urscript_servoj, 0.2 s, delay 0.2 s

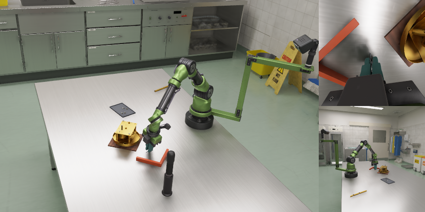R joints 16 40 1 95 -33 63 3, 401 -158 22, -19 -17 -97, -39 -89 24, 8. Camera 1715 333 1079, -82 -28 -50, -36 93 7
servoj([0.2762, 0.7023, 0.0150, 1.6623, -0.5802, 1.1013, 0.0514])
rq_move(234)

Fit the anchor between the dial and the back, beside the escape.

servoj([0.2774, 0.7076, 0.0143, 1.6635, -0.5790, 1.0934, 0.0547])
rq_move(231)
